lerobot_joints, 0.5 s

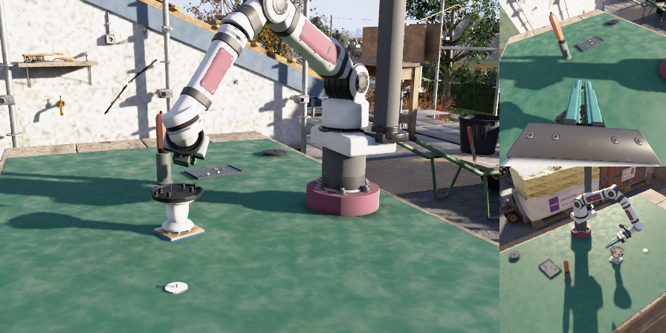R joints -24 53 88 -79 109 -49, 363 -23 138, -24 -85 -46, -89 38 -24, 6. Camera 615 1044 391, -33 -91 -24, -94 34 -1
{"j1.pos": -23.8, "j2.pos": 52.8, "j3.pos": 87.6, "j4.pos": -78.6, "j5.pos": 109.2, "j6.pos": -48.8, "grip.pos": 7}

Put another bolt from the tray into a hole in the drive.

{"j1.pos": -32.4, "j2.pos": 65.2, "j3.pos": 76.1, "j4.pos": -87.8, "j5.pos": 120.6, "j6.pos": -69.4, "grip.pos": 0}
